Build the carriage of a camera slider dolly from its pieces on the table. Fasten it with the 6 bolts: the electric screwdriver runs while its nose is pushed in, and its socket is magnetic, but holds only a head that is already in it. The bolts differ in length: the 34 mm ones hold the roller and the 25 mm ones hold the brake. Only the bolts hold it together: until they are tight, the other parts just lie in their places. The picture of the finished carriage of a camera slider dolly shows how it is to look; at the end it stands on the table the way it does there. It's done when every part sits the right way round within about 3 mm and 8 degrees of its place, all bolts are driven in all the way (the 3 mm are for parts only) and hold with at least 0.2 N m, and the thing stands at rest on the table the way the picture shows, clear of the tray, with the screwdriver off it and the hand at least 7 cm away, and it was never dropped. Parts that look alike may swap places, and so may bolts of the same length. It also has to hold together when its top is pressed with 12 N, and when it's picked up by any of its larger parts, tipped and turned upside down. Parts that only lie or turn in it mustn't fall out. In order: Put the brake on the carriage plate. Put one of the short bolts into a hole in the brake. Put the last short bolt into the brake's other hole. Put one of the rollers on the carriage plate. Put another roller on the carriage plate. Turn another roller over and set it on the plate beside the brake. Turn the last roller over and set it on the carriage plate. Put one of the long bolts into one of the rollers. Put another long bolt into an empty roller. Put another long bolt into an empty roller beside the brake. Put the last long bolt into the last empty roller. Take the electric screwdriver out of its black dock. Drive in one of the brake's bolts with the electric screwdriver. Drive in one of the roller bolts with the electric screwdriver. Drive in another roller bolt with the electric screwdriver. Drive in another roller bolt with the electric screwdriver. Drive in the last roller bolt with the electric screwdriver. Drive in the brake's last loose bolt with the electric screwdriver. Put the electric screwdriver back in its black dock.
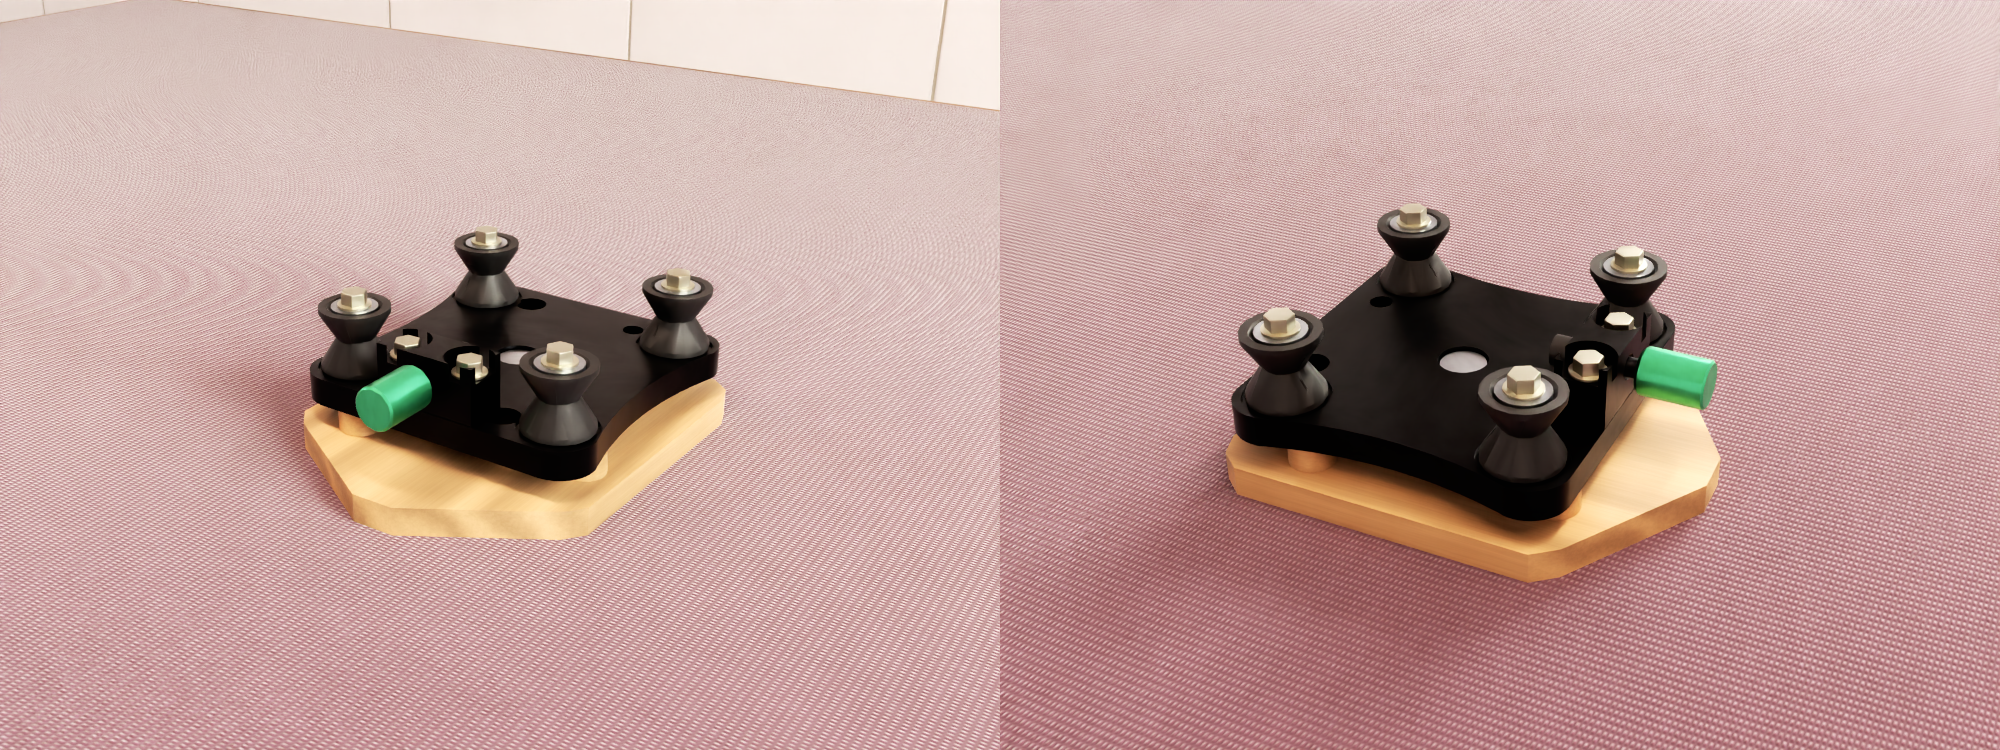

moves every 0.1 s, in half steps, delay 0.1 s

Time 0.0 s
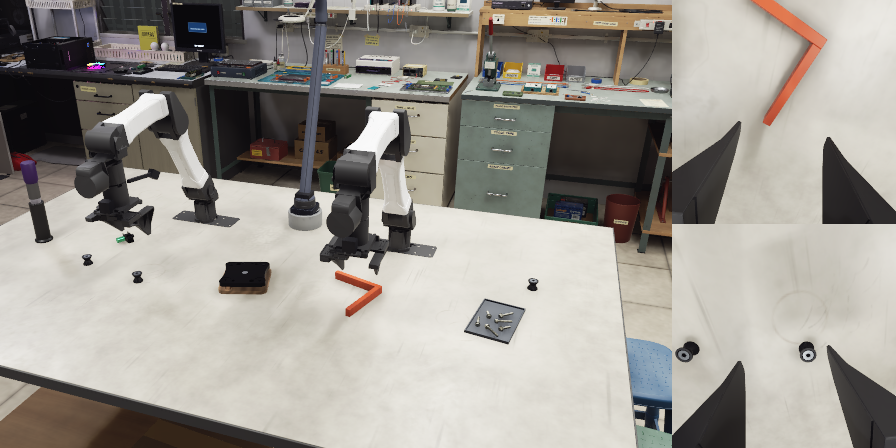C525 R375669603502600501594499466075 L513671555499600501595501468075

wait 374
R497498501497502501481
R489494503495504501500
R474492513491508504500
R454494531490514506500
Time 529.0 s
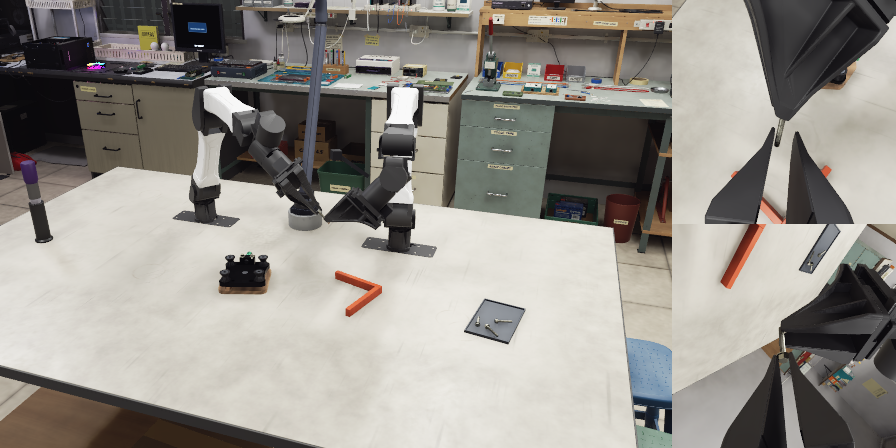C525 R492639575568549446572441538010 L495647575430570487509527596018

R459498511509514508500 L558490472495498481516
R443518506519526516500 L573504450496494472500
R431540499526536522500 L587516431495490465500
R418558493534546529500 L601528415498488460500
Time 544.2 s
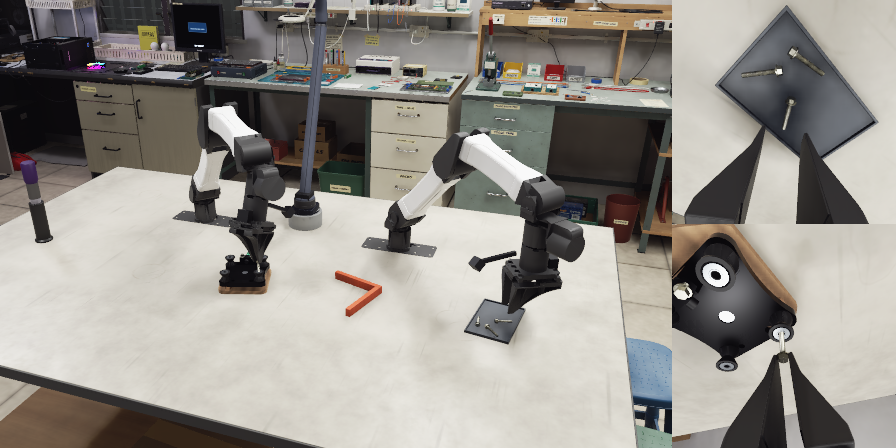C525 R455675577487592462590494456010 L594685539502600498492502600034

R497532494502514504500
R499532495502514504500
R497528494
R497522494500512504500
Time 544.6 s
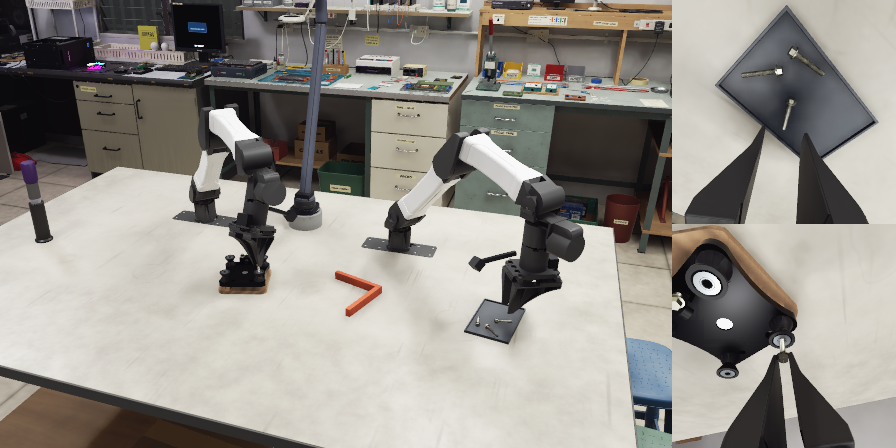C525 R455678576485592464587495451010 L594685539502600498492502600034

R494524494
R494526494501510505500
hold
hold
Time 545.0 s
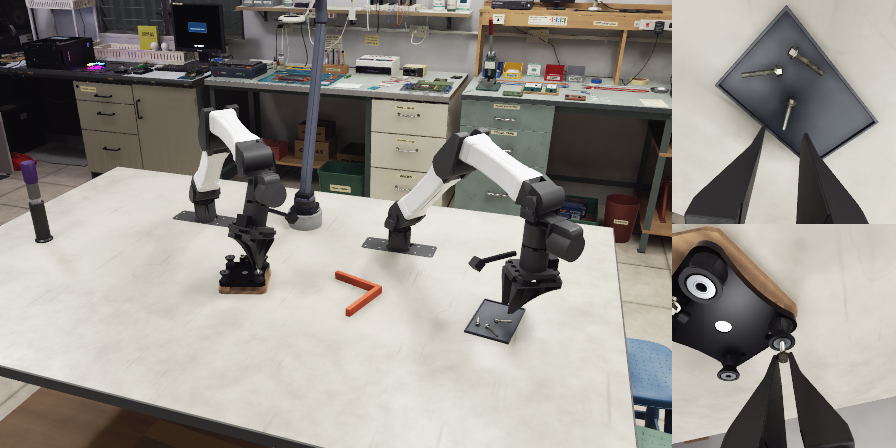C525 R455678576484592463586494449010 L594685539502600498492502600034

hold
hold
hold
hold
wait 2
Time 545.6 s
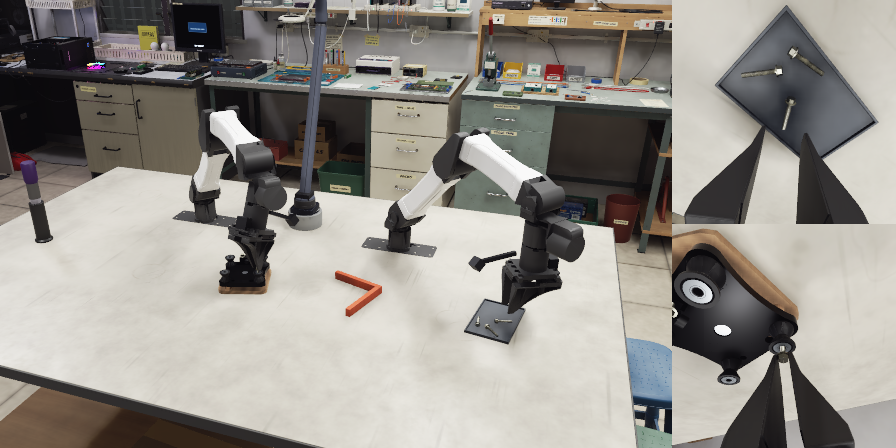C525 R455679576483592464585495447010 L594685539502600498492502600034

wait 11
R499508497501502503500
R501496498498500499500
R504484498497500498500
R504472498493500496500
R505470499494500494500
R508470498496500491500
R510472499
R512472500494500490500
hold
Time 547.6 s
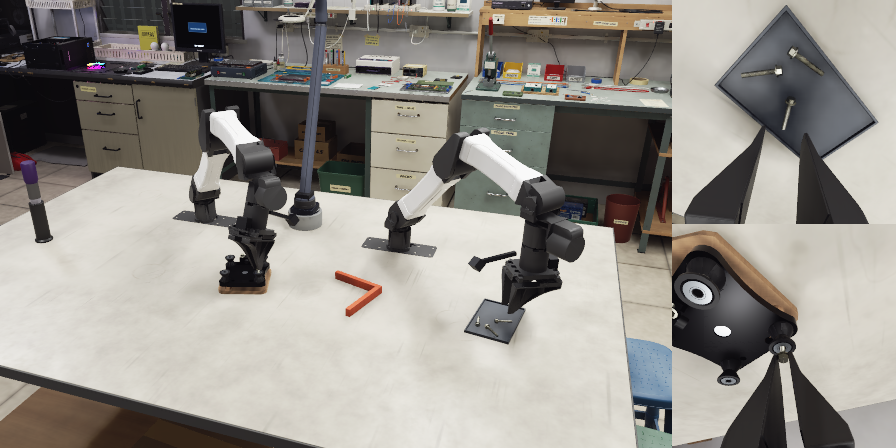C525 R455679576484592464585494447010 L594685539502600498492502600034

R508472498493502491500
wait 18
R506472497
R502470497493500496500
R500468496
R501466494
R500466493492500498500
R498464492491502499500
hold
hold
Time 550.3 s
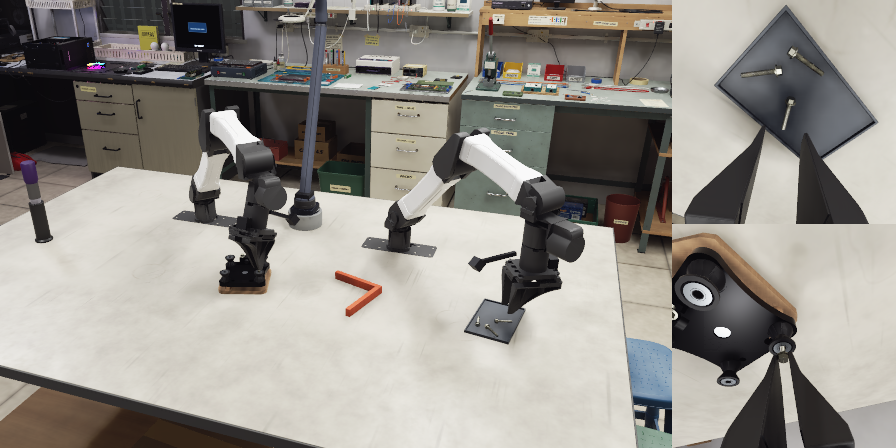C525 R455679576485592464585494447010 L594685539501600498492502600034

hold
hold
hold
hold
